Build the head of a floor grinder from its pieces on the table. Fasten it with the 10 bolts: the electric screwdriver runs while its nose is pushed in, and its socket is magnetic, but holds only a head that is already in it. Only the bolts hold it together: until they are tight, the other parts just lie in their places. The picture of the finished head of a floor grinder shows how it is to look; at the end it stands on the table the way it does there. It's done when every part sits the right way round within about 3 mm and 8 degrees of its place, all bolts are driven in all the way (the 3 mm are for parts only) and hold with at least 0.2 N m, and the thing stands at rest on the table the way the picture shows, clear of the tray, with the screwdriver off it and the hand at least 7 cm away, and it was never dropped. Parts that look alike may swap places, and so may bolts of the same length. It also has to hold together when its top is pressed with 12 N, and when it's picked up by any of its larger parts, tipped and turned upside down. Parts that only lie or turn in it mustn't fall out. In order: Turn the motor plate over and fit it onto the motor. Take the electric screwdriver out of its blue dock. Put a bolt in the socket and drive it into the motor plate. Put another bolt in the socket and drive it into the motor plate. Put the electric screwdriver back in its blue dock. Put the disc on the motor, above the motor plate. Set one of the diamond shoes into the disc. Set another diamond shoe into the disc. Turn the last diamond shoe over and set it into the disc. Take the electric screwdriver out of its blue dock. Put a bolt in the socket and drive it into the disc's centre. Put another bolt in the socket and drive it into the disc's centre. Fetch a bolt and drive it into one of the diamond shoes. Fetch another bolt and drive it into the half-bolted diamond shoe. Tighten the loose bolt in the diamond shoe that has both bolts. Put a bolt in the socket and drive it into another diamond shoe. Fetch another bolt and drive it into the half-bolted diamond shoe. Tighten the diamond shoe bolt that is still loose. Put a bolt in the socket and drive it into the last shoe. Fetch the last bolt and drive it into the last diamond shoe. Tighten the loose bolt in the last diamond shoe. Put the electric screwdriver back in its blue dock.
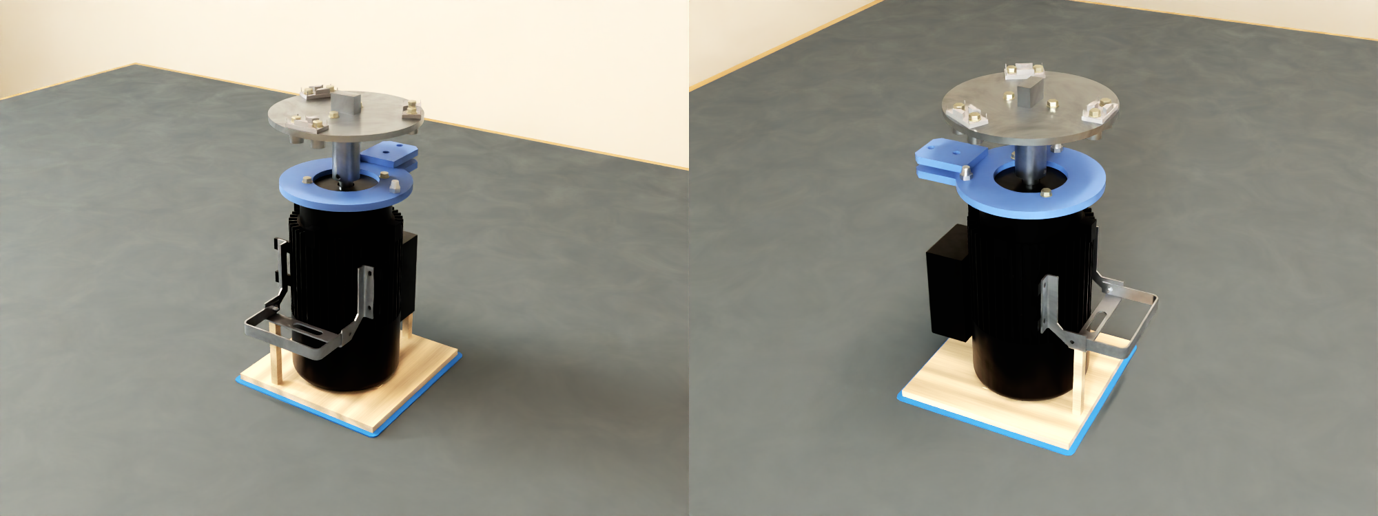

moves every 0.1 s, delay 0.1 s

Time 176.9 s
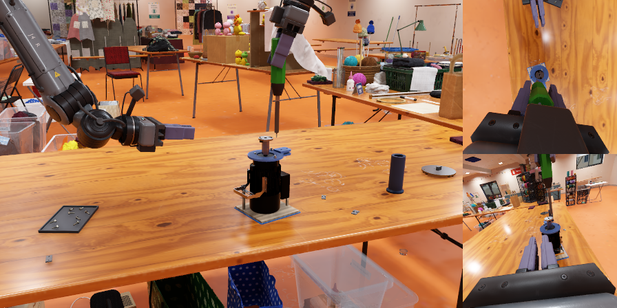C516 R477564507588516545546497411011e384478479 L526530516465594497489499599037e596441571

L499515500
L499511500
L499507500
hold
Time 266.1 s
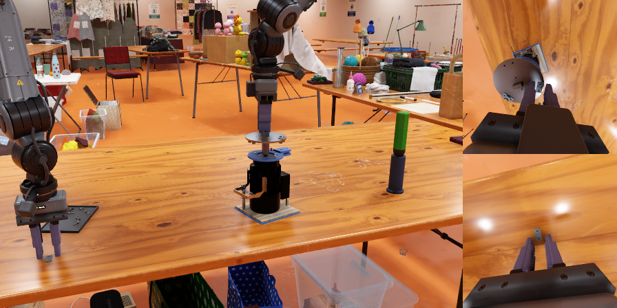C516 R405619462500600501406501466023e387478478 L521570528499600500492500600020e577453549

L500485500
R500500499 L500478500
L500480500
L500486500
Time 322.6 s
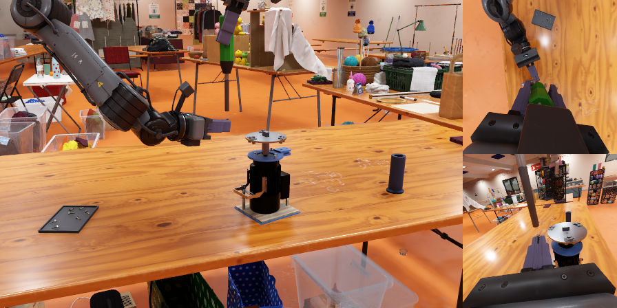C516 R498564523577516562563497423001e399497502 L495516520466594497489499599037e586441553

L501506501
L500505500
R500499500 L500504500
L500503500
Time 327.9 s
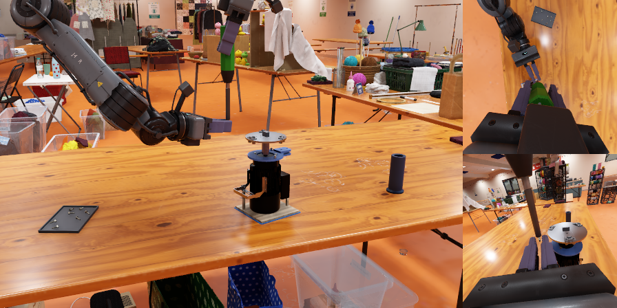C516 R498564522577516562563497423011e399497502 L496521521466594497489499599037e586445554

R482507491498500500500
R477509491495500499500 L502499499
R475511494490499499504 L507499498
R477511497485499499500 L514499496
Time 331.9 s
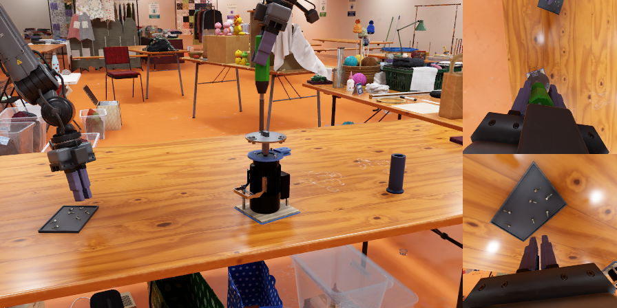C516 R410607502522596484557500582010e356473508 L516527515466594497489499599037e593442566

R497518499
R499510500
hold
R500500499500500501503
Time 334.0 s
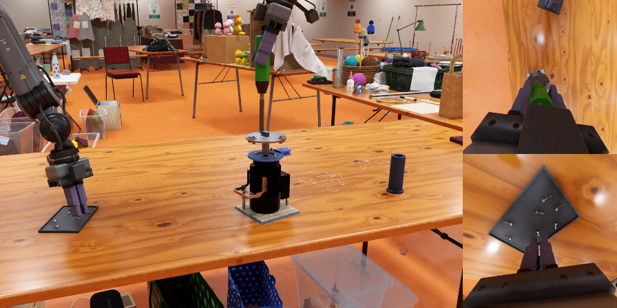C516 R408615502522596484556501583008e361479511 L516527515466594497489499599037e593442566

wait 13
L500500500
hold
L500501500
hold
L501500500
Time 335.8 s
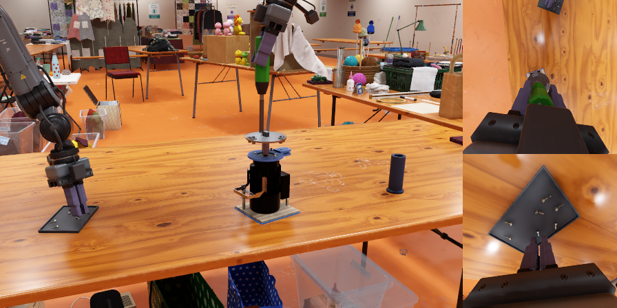C516 R408615502522596484556501583008e361479511 L516527515466594497489499599037e593443566

L501501500
hold
L500501500
L501501500
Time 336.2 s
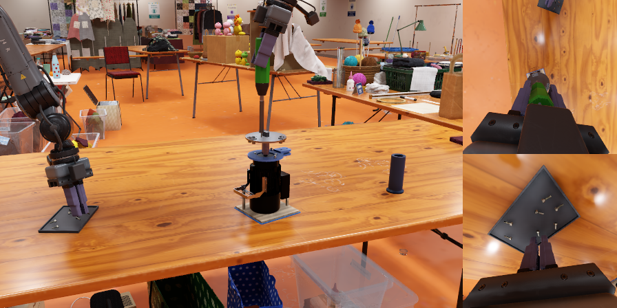C516 R408615502522596484556501583008e361479511 L516528515466594497489499599037e593443566

hold
hold
L500499500
hold
hold
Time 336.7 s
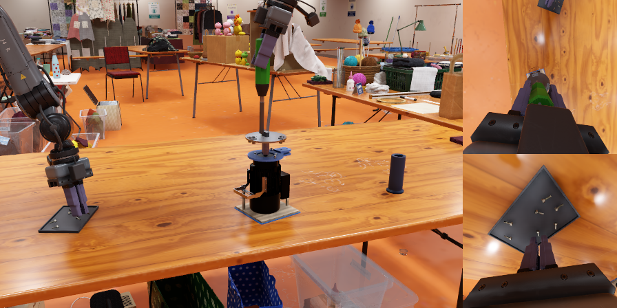C516 R408615502522596484556501583008e361479511 L516528515465594497489499599037e593443566

hold
hold
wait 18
R500501500
R500502500 L500500500
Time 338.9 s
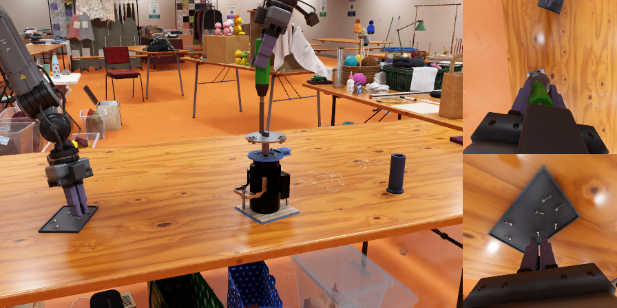C516 R408615502522596484556501583008e361479511 L516528515466594497489499599037e593443566

R500503500 L500501500
R500504500 L500502500
R501504500 L500502500
R500503499 L501503500
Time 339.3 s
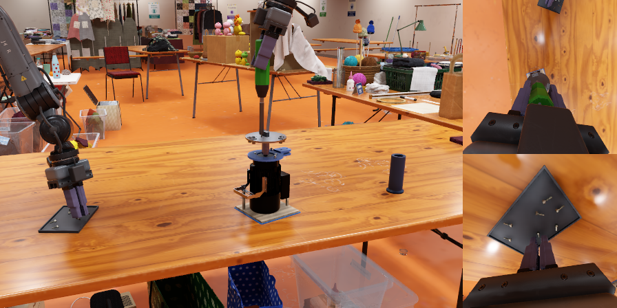C516 R407617502522596484556501583008e362480511 L516529515466594497489499599037e593444566

R500502499 L501504500
R500502500 L500505500
L500504500
hold
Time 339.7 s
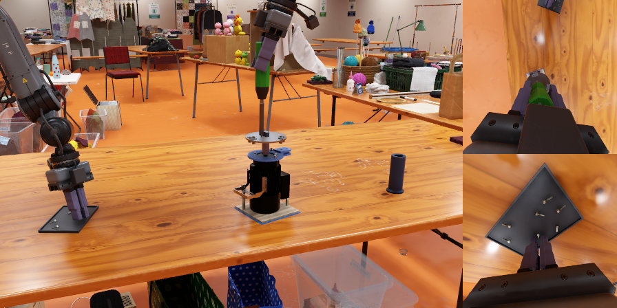C516 R408618502522596484556501583008e362481511 L516530515465594497489499599037e593444566

R499500500500500500503
R499500500500500500503
R500500500500500500503
R500500500500500500503
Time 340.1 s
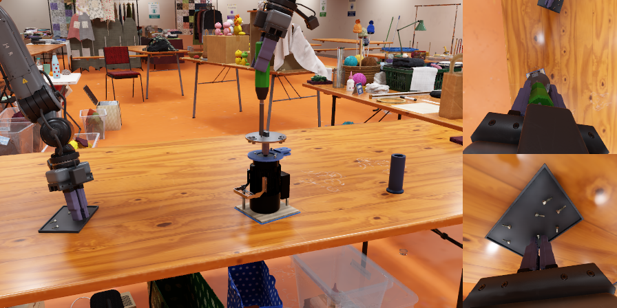C516 R408618502522596484556501583008e362481511 L516530515465594497489499599037e593444566

R500500500500500500496
hold
hold
hold
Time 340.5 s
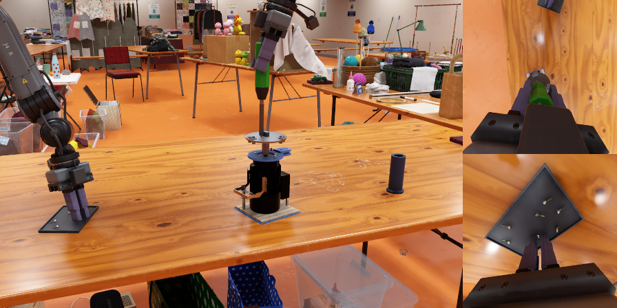C516 R408618502522596484556501583011e363481511 L516530515465594497489499599037e593444566

hold
hold
hold
hold
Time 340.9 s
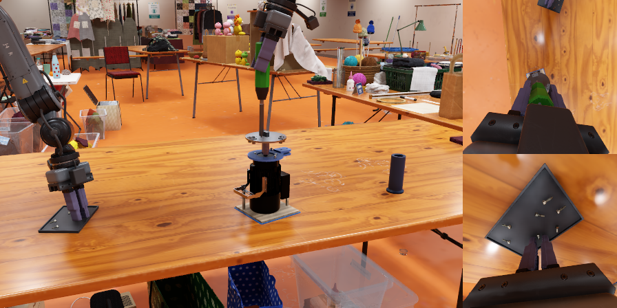C516 R408618502522596484556501583006e362481511 L516530515465594497489499599037e593444566

hold
L501503500
hold
hold
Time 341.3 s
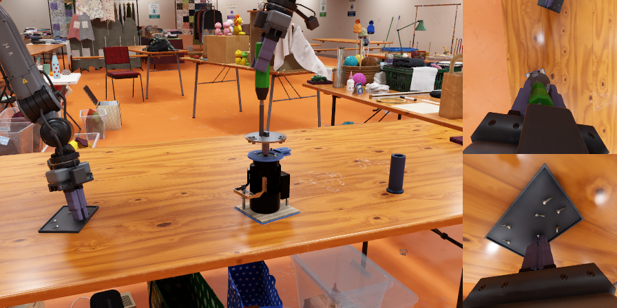C516 R408618502522596484556501583005e362481511 L516530515465594497489499599037e593444566

hold
R499500501501500501500 L500503501
R497501502502500502500
R497501502502500503500
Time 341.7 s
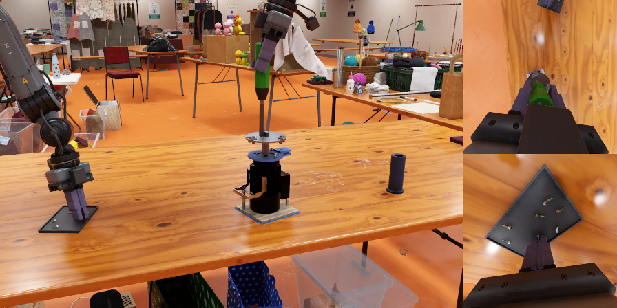C516 R407618502521597484556501583005e362481511 L516531515465594497489499599037e593445566

R497500502502500503500
R497500502502500503500 L501503500
R496501502503500504500
R498502502506500508500
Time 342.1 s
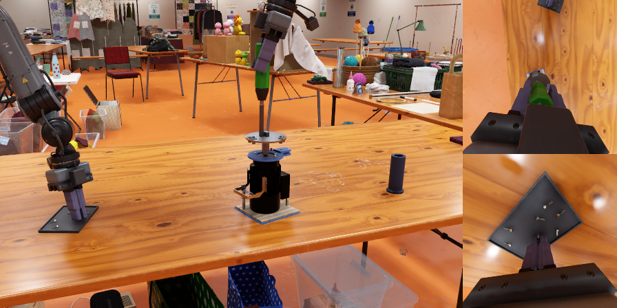C516 R406618503517598487556501583005e363480510 L516531515465594497489499599037e593445566

R499502501508500511500
R500501500506500508500
R499501501 L500503500
hold
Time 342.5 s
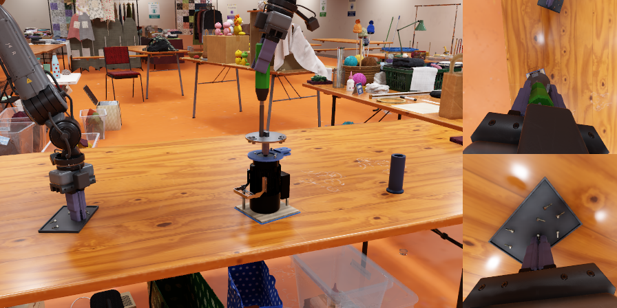C516 R405619503505600496556501583005e365482508 L516531515465594497489499599037e593445566

R499502501
hold
R500502501500500500495
hold
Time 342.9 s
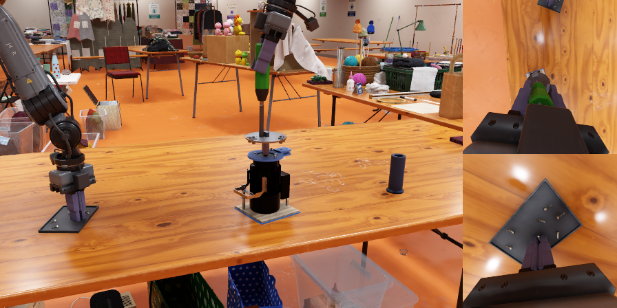C516 R405619504504600497556500583005e365482508 L516531515465594497488499599037e593445566

hold
hold
hold
hold
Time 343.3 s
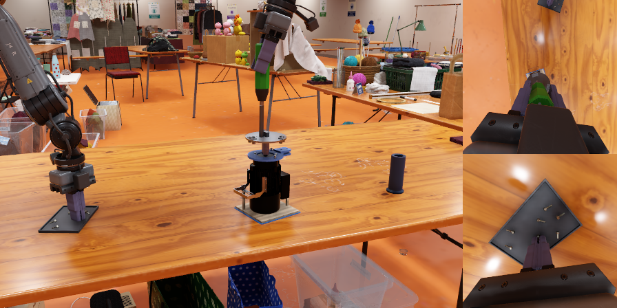C516 R405619504504600497556500583002e365482508 L516531515466594497489499599037e593445566

hold
hold
L501503501
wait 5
L500504501
hold
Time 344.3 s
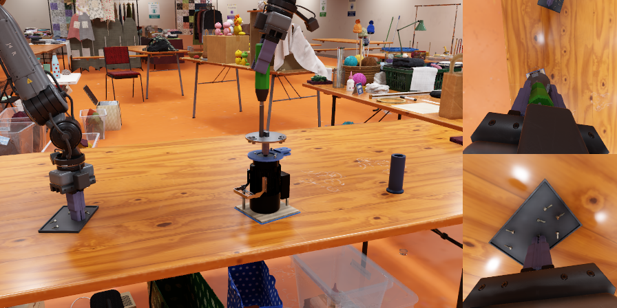C516 R405619504504600497556500583001e365482508 L516531515465594497489499599037e593445566

hold
hold
hold
hold
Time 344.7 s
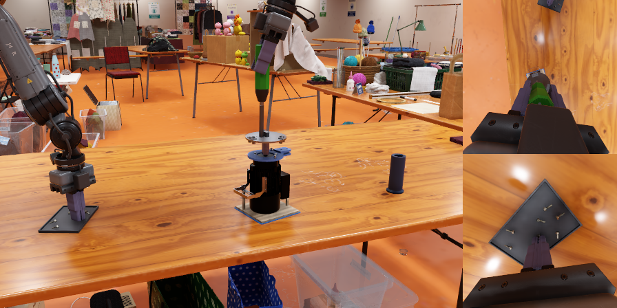C516 R405619504504600497556500583001e365482508 L516531515466594497489499599037e593445566

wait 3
R500501500 L501503500
R500497500 L501500500
R502492501 L501497501
R510486502501502499500 L500495501
R519483503503505497500 L501492500
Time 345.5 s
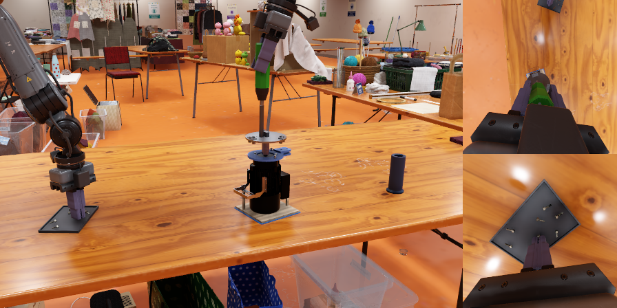C516 R405617504504600497556500583001e364481508 L516530515465594497489499599037e593445566

R524484503505509495500 L501486499
R525487502507512493500 L500483499
R524489503509513492500 L494482501
R523490504509514492500 L487480503
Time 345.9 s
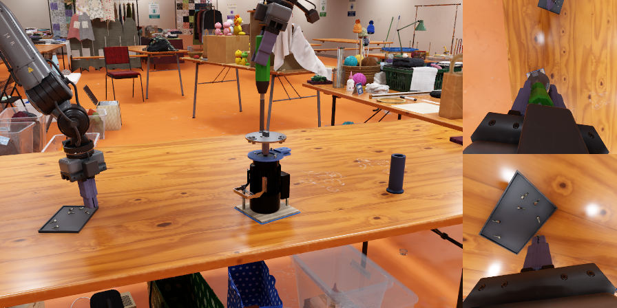C516 R415611505511599503566490574001e362479507 L516526515466594497489499599037e594442566

R522490504510514493500e501500497 L476483506
R522490504510514493500 L466487508
R522489502510513494500 L464489508
R522489504512513494500 L469490508e486499478
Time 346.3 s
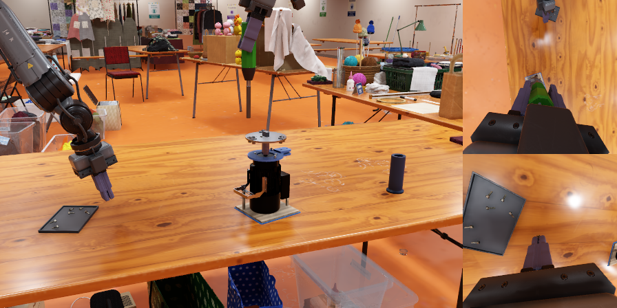C516 R425606507524596513578472556001e362479506 L506518517466594496489500599037e591441560

R524489503512513494500 L479493506
R523488503512513495500 L488495503
R523488505512513495500 L494497502
R522489504513512495500
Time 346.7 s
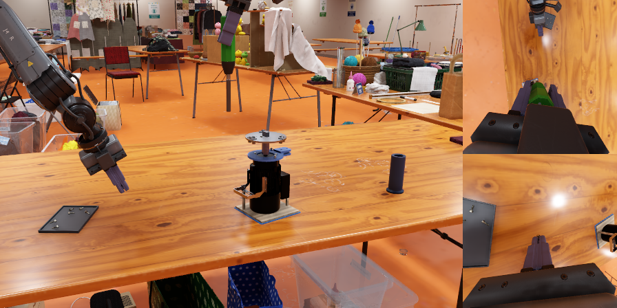C516 R435601509536590524585458532001e364480506 L496515520466594497489499599037e586441553

R522489503513512496500
R523488503514512496500
R522488504514511496500
R522488503514510497500
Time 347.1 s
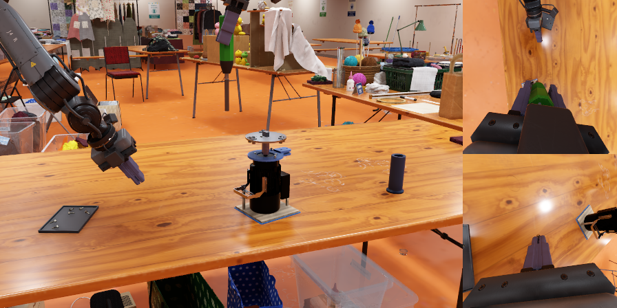C516 R445596511547581534585448506001e367483507 L495515520466594497489499599037e586441553

R522488503515510497500
R522488503515510497500
R522488503515510498500
R521488504516509498500
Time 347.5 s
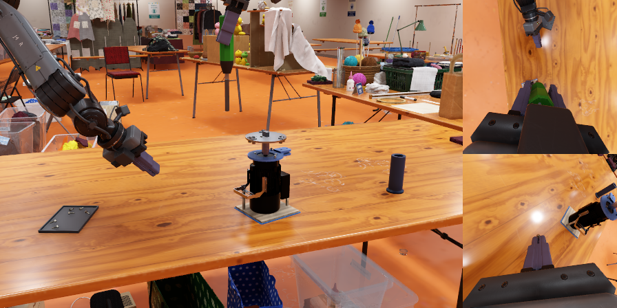C516 R455590513557570543582445480001e371486507 L495515520466594497489499599037e586441553

R522487503516509498500
R522487503516508499500
R521487503517507499500
R522487502517507499500
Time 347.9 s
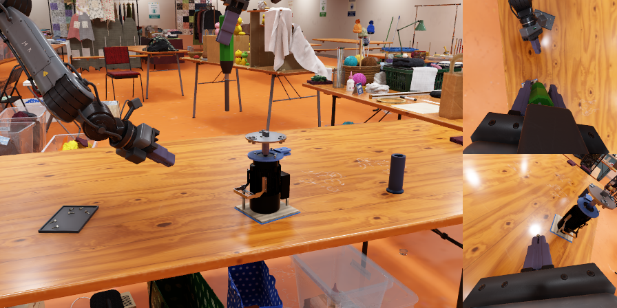C516 R464585515565557550576452457001e377490508 L495515520466594497489499599037e586441553

R521487503517507499500
R521487503517506499500
R521487503517505500500
R522487502517505500500
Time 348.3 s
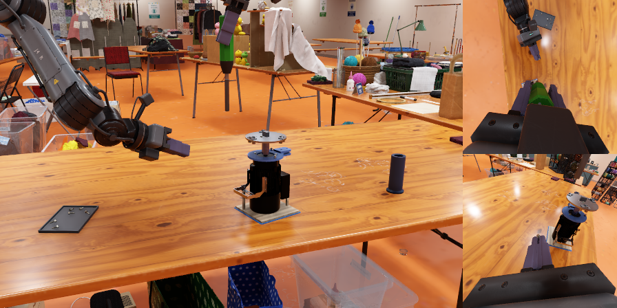C516 R474579516571542556570465438001e385494507 L495515520466594497489499599037e586441553

R522487503518504500500
R521487503518503500500
R523486502517503500500
R525485503515502500500
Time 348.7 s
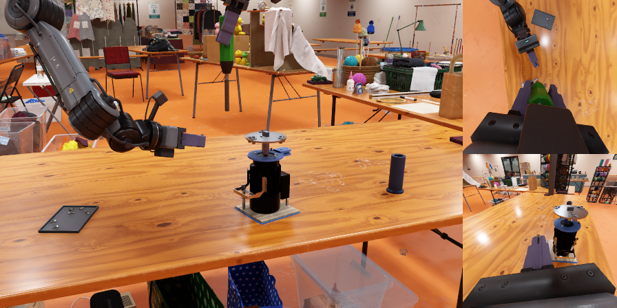C516 R484573518575526561565484426001e396497505 L495515520466594497489499599037e586441553

R526485507510501500500
R525486509505501500500
R518490510
R511494507
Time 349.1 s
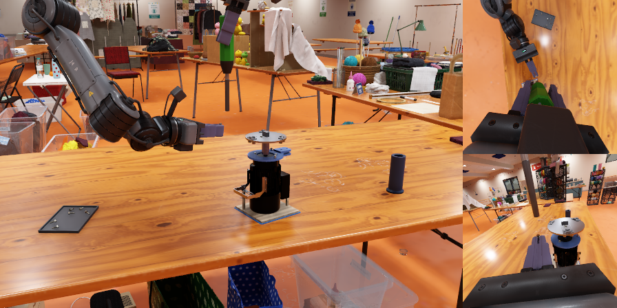C516 R495566521576516563564497423001e403500506 L495515520466594497489499599037e586441553

R505497503
hold
hold
R500500500
hold
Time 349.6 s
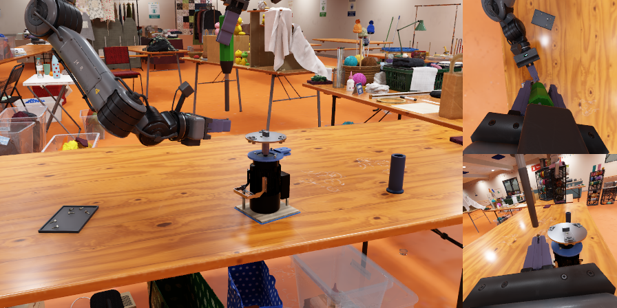C516 R498564523577516562563497423001e403500509 L495515520466594497489499599037e586441553

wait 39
L501502500
L501505500
L501506500
L500506500
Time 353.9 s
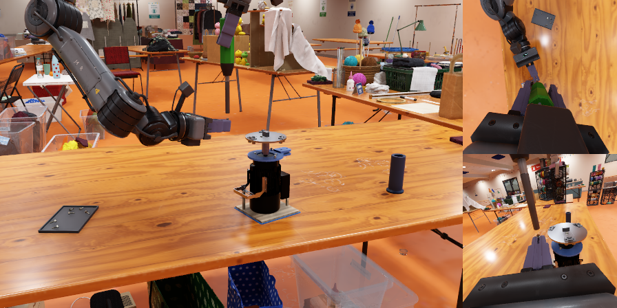C516 R498564523577516562563497423001e403500509 L495517520466594497489499599037e586442553

L500505500
L500503500
L501502500
hold
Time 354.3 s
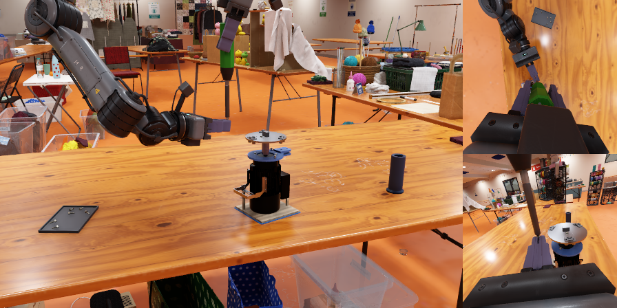C516 R498564523577516562563497423001e403500509 L495519520465594497489499599037e586444554

L500501500
L500501500
L500502500
R500499500 L500503500
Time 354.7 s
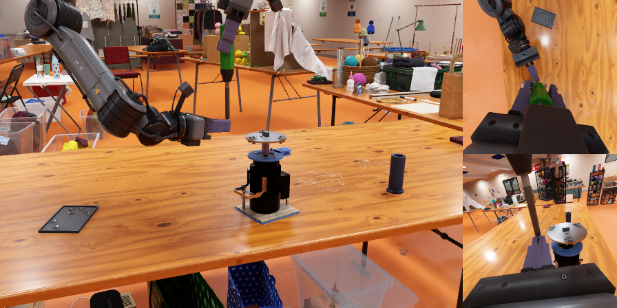C516 R498564523577516562563497423001e403500509 L495520520465594497489499599037e586444554

L501503500
L501504500
L501504500
L500504500
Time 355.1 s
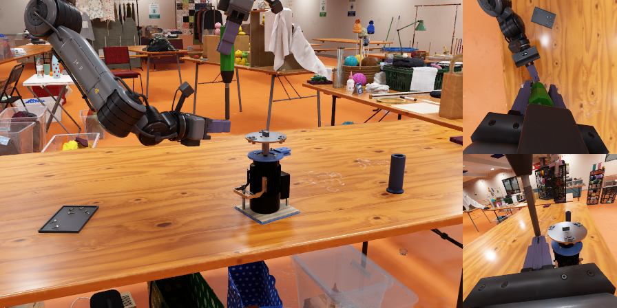C516 R498565523577517562563497423001e403500509 L495521520465594497489499599037e586445554

L500504500
hold
L501500500
L501498500
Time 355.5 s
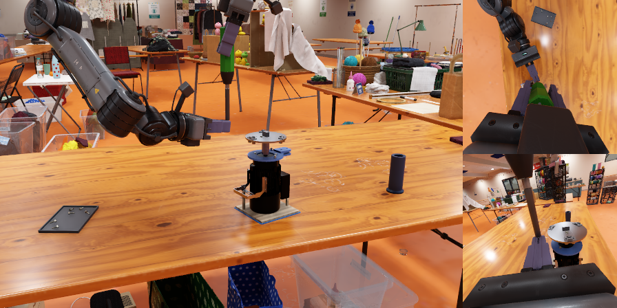C516 R498565523577516562563497423001e403500509 L495521520465594497489499599037e586445554

L500498500
L500498500
L500499500
hold
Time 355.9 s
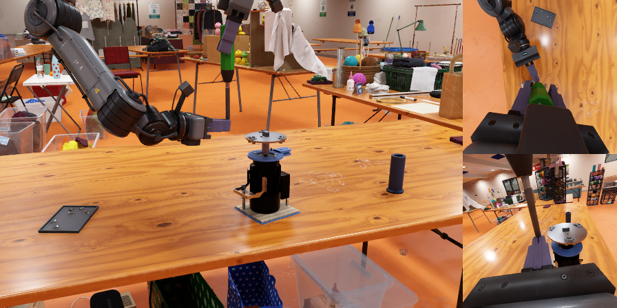C516 R498564523577516562563497423001e403500509 L495520520466594497489499599037e586444554

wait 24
R500500500500500500514
R500500500500500500512
hold
hold
hold
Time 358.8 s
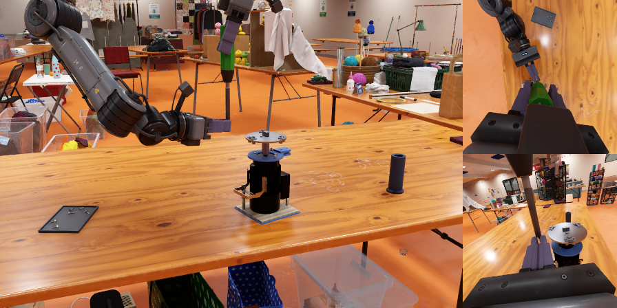C516 R498564523577516562563497423011e403500509 L496521520466594497489499599037e586445554

hold
R499501499
R496502496
R491503494
R482506493498499500500e493494490
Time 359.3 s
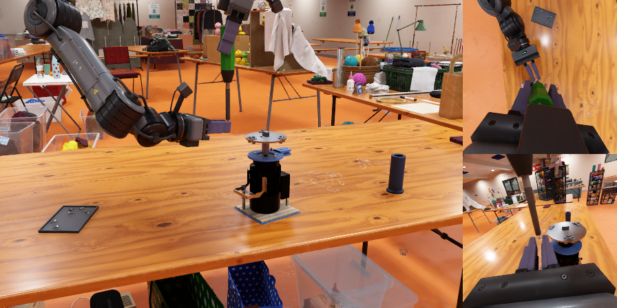C516 R497565522577516562563497423012e403500508 L495521520466594497489499599037e586445554

R475509494495498498500 L501499500
R476509496490498496500 L504499500
R480508500486497495500 L511500500
R483507502485496494500 L519500499
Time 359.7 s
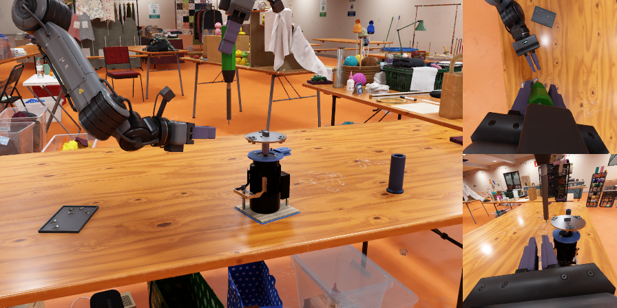C516 R487568519576520562565486425012e398498505 L497521520465594497489499599037e586444555

R486507501484495494500 L527500497
R486506501484495494500 L535499497
R486507501484495494500 L539500498
R486507500484494494500 L536501498
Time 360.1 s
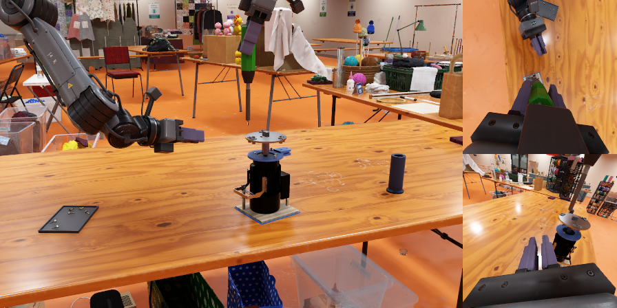C516 R480572520573528562568462437012e391495505 L510521520465594497489499599037e592442563

R486506500484494494500 L529503498e510492516
R486506500484494494500e486494499 L519507498
R485506501485493494500 L510510500
R486506501485493494500 L504509499500500499500
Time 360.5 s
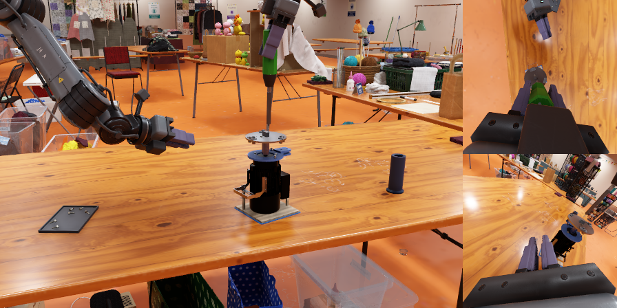C516 R474575520570537561568442456012e384493505 L521524519465594497489499599037e597439571

R486507501484493494500 L502508500
R485506501485492494500 L500503500
R486506500485491494500 L500500500
R486506500485491494500
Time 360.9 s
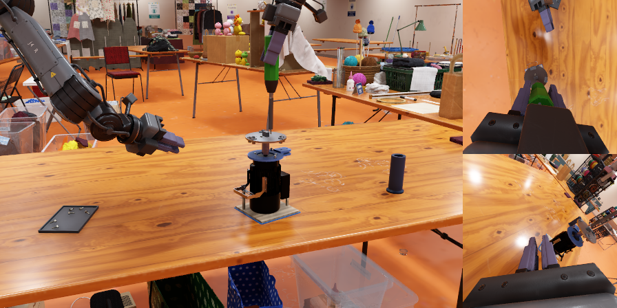C516 R467578520567544560566428479012e380490504 L522527519466594497489499599037e596441572

R485506502486491494500
R486506501486491494500
R486506500486491495500
R486506500486491495500
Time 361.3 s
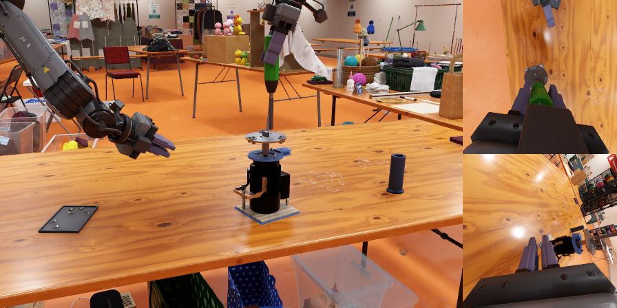C516 R461580520563552558560420506012e375487502 L522527519466594497489499599037e596441572

R485506500486490494500
R486506501486489494500
R486505501486489495500
R486505501487489495500
